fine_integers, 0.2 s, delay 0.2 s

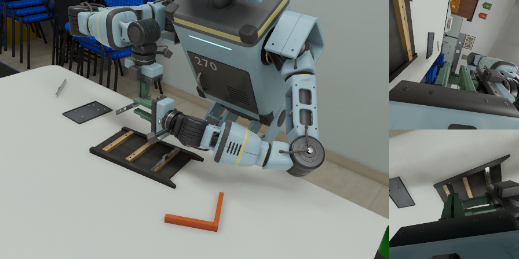R 418 -54 913, -1 -1 -100, -2 100 -1, 3. L 453 -37 906, 2 -100 -1, 2 -1 100, 26. Base. Camera 1208 744 1461, -69 -52 -50, -63 77 8
41819,-5426,91290,380,-31325,113,307,45309,-3730,90609,15777,315,53,2616,0,0,0

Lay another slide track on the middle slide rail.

41802,-5454,91285,378,-31324,108,2,45286,-3737,90619,15777,313,56,16,1,19,0
